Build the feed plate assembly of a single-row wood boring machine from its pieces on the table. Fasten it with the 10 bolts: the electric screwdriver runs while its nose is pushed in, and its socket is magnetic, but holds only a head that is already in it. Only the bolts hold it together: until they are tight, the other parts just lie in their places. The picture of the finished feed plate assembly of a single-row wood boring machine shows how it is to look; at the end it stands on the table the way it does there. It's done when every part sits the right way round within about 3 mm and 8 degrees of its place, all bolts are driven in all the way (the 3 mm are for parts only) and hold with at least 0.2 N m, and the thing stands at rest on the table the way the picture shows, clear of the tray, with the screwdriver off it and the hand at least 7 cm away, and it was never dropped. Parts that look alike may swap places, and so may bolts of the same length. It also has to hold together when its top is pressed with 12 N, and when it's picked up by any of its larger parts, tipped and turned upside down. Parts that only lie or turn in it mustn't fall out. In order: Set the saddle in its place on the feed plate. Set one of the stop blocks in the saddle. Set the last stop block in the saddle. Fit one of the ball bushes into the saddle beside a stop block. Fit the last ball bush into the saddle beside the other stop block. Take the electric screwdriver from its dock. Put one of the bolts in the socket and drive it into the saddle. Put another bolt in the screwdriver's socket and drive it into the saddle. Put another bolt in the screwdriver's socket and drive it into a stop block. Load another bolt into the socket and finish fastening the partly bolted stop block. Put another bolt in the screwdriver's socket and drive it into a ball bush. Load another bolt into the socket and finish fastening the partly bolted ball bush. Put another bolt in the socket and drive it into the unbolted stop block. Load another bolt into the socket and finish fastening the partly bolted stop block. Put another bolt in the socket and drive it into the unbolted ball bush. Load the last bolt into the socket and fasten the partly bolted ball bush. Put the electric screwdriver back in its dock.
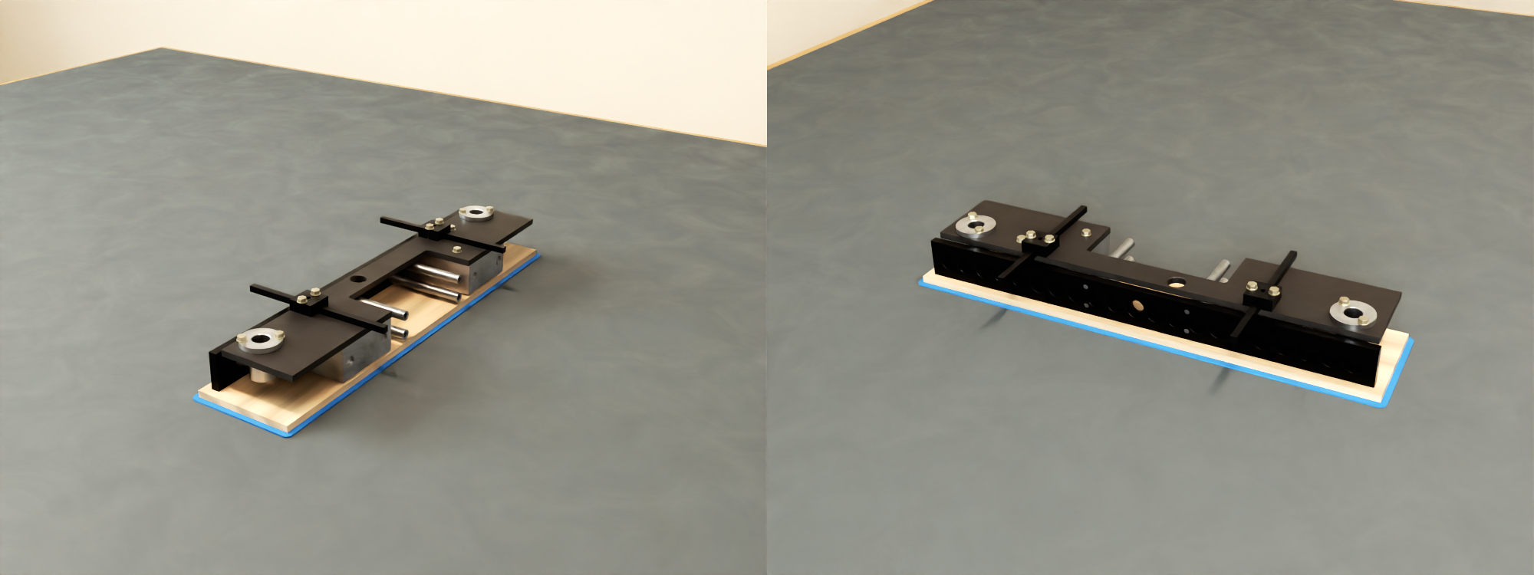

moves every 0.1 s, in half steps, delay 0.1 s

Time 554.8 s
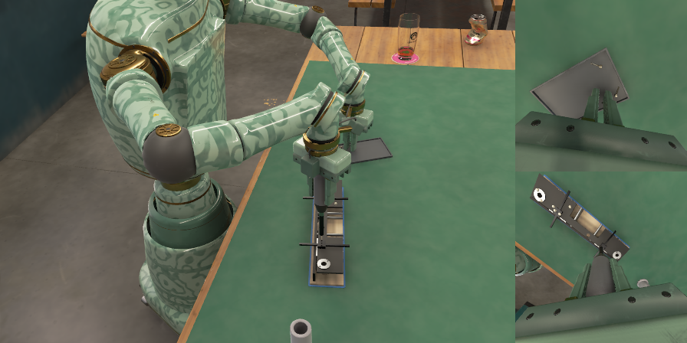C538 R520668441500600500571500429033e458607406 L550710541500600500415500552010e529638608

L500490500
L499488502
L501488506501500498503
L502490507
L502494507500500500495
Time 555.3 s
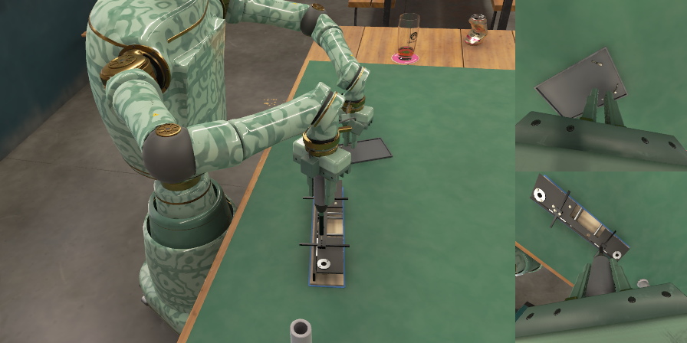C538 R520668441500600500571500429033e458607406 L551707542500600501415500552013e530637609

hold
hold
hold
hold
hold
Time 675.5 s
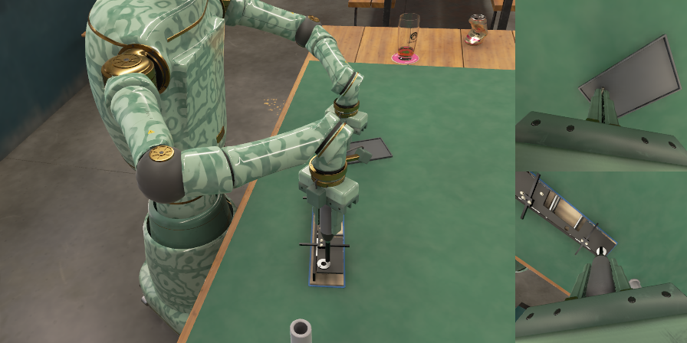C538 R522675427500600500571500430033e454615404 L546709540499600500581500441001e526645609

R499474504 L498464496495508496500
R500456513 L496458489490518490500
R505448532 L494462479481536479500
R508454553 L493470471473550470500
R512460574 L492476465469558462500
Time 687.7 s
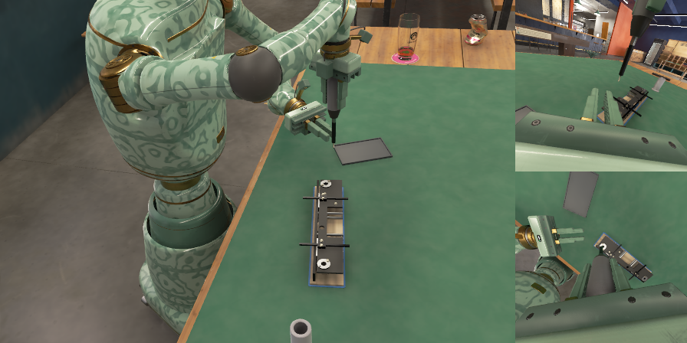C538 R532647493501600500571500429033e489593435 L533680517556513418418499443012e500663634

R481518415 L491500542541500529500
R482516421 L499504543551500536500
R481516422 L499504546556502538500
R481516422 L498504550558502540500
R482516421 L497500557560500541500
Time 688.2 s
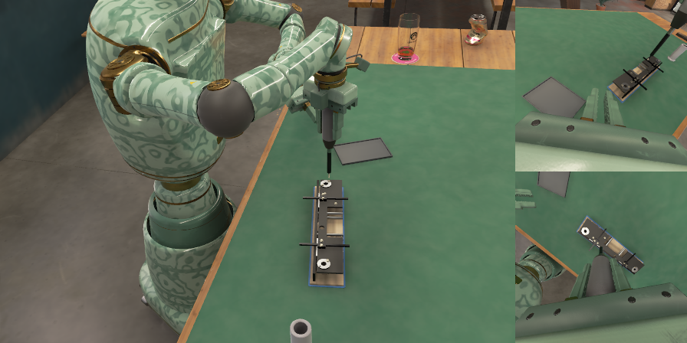C538 R527652471501600500571500430033e477599419 L532681530543564436418499443012e516640637

R482516418 L498496566564500542500
R481516412 L498492576567500544500
R481516407 L499484587563500543500
R481516407 L501480594556500538500
R482518408 L504476593544500531500
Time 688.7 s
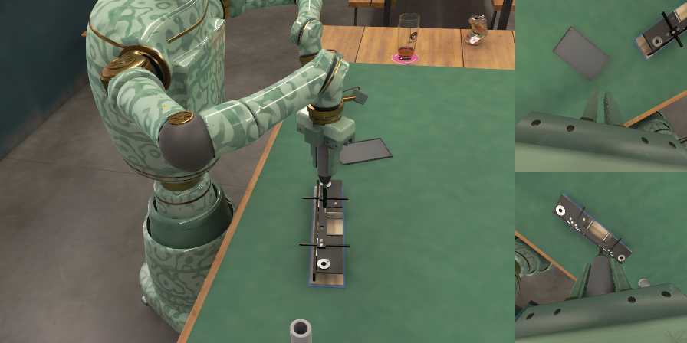C538 R522658446500600500571500430033e461605407 L532678552511598483418500443012e525618633

R482520411 L503476585532500524500
R483520416 L504480565521500515500
R484520428 L504488539512500507500
R488526449 L504494521
R493530471
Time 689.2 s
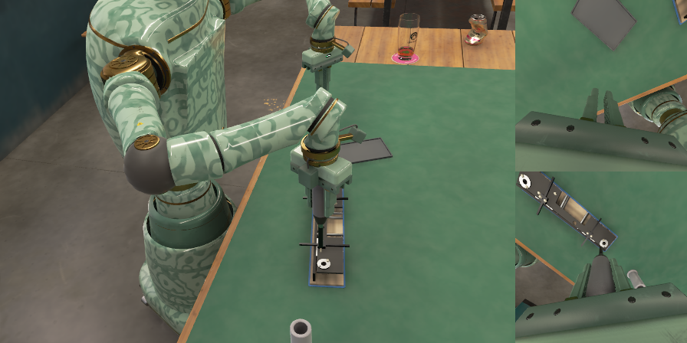C538 R518665425500600500571500430033e449610402 L533674566499600500418499443012e522613638

R498524490
R498516499
hold
hold
hold
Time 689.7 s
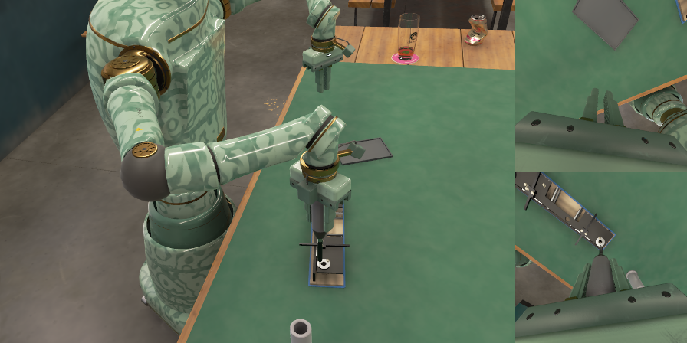C538 R518669424500600500571500430033e448612402 L533674566499600500418500443012e522612638

hold
hold
hold
hold
hold
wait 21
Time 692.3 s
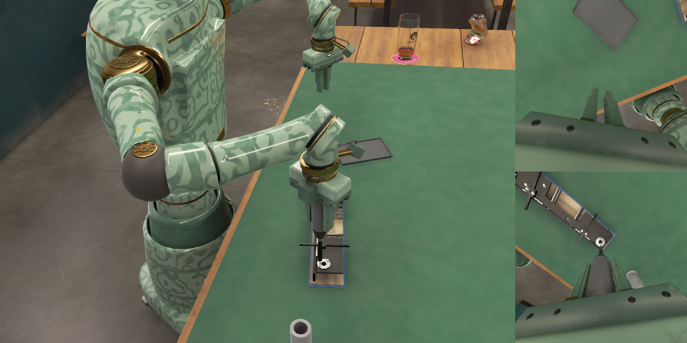C538 R518669424500600500571500429033e448612402 L533674566499600500418500443012e522612638

hold
hold
hold
hold
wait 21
R499500502
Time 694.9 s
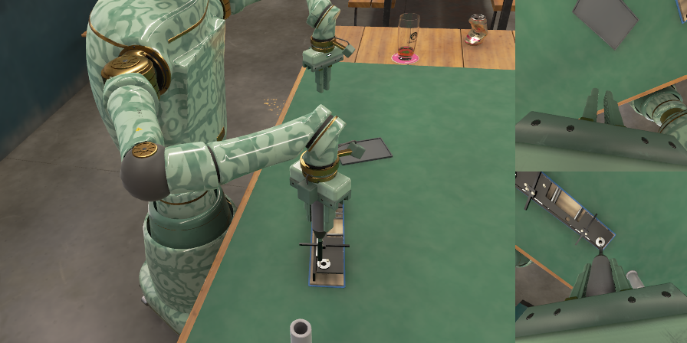C538 R518669424500600500571500430033e448612402 L533674566499600500418500443012e522612638

R499504502
R499506502
R499506502
R499504502
R500500500
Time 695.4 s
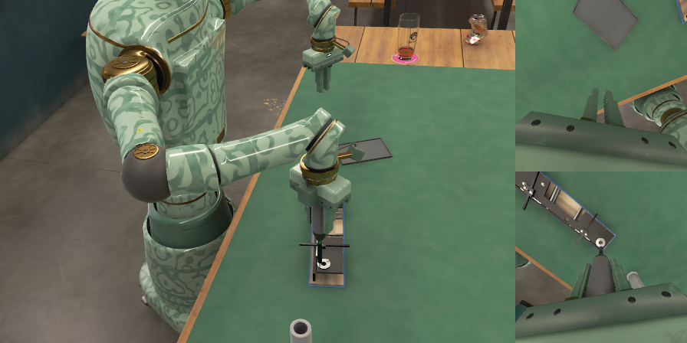C538 R518671424500600500571500430033e449613402 L533674566499600500418500443012e522612638

R502498501
R500498503
R499498504
R495498503
R494498501501500498500
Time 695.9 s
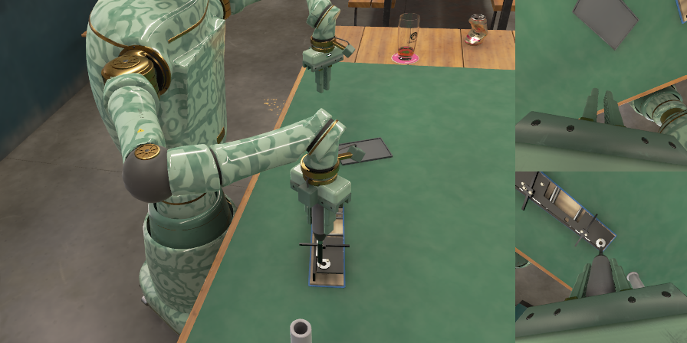C538 R517671424500600499571500429033e449613402 L533674566499600500418500443012e522612638

R497496497
R498496496
R500498497
R503498497
R504498501
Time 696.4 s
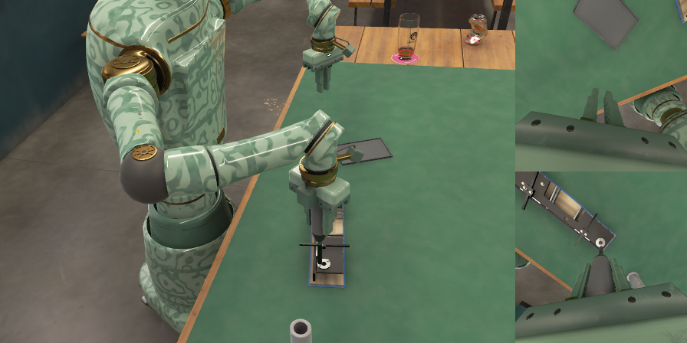C538 R518671423500600501571500429033e448613402 L533674566499600500418500443012e522612638

hold
R497498503
R493496502
hold
R499498502
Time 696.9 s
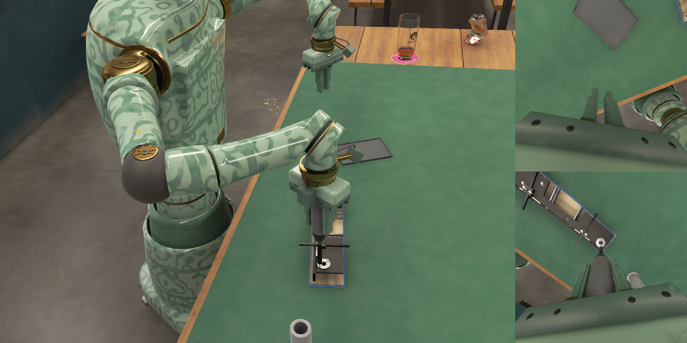C538 R517671424501600500571499429033e448613402 L533674566499600500418500443012e522612638

hold
R500502500
R499502502
R499502502
R499504502
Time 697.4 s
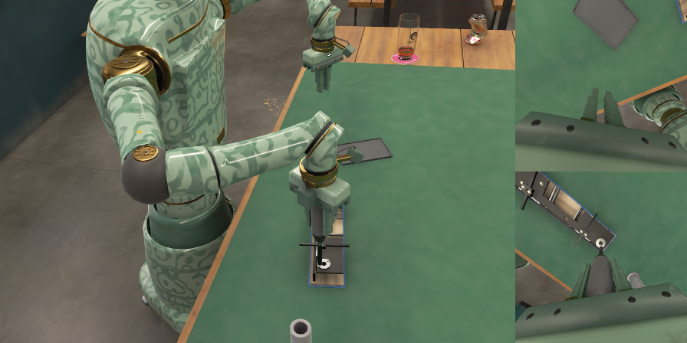C538 R517672424501600500571500429033e448614402 L533674566499600500418500443012e522612638

R499506502
R499504502
R499508502
R500510500
R500498500
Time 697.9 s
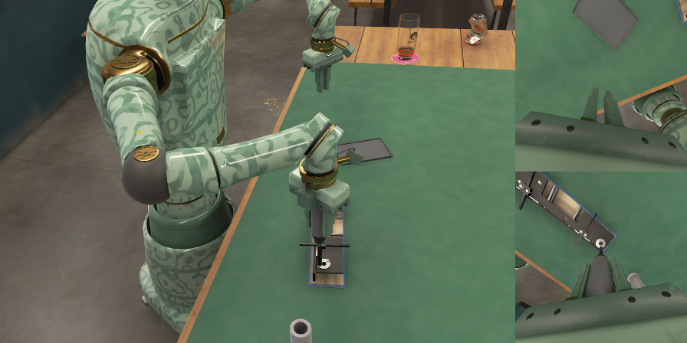C538 R517673424500600500571499430033e448614402 L533674567499600500418500443012e522612638

hold
hold
hold
hold
hold
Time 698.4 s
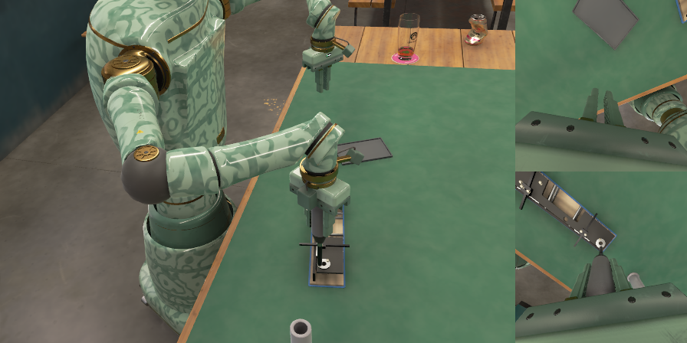C538 R517673424500600500571500430033e449614402 L533674566499600500418500443012e522612638

hold
hold
hold
hold
R499504502
R499506502
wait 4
R500506500
hold
hold
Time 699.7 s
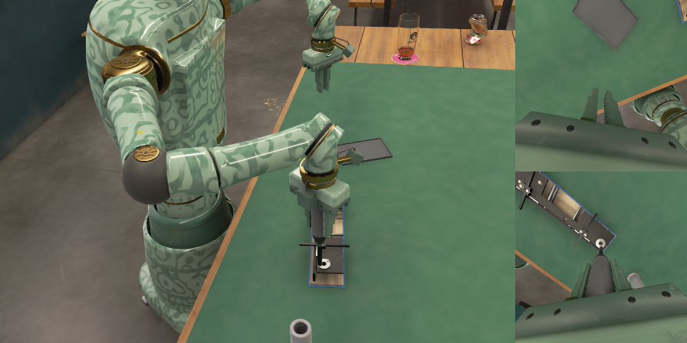C538 R517673424500600500571500430033e449614402 L533674567499600500418500443012e522612638

R499506502
hold
R500508500
hold
hold
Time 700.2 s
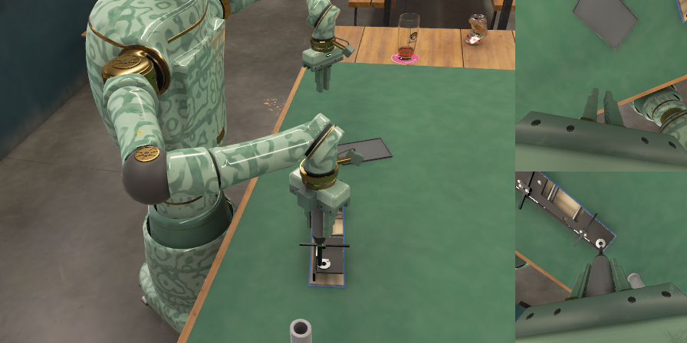C538 R517674424500600500571500430033e449614402 L533674567499600500418500443012e522612638

hold
hold
hold
Re497514500
R497506500
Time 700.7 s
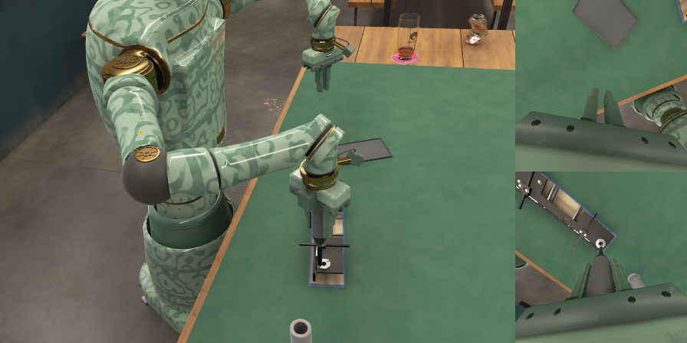C538 R517674424500600500571500430033e449615402 L533674567499600500418500443012e522612638

R497508500
R500508500
hold
hold
hold
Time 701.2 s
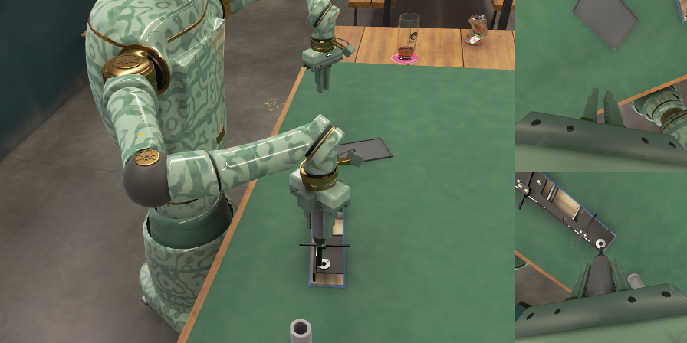C538 R517674424500600500571500430033e449616402 L533674567499600500418500443012e522612637

hold
hold
hold
hold
R499508502
